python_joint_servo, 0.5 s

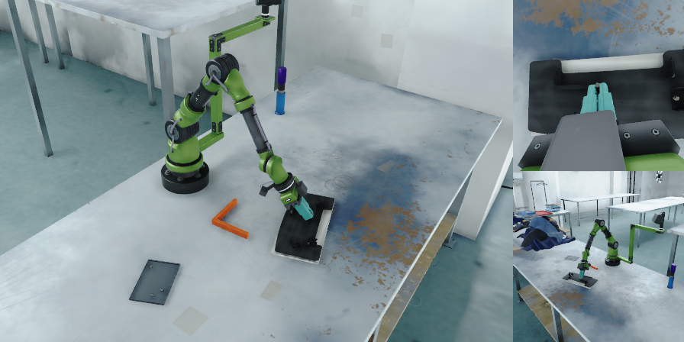R joints 1 30 1 120 92 19 -123, 466 62 37, 50 28 -82, 44 -90 -4, 6. Camera 996 -1009 1005, -47 68 -56, 81 58 3
arm.servo_j([0.021, 0.523, 0.023, 2.101, 1.606, 0.325, -2.147])
arm.gripper.move(0.006)

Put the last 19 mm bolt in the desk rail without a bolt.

arm.servo_j([0.020, 0.524, 0.024, 2.100, 1.604, 0.324, -2.144])
arm.gripper.move(0.021)
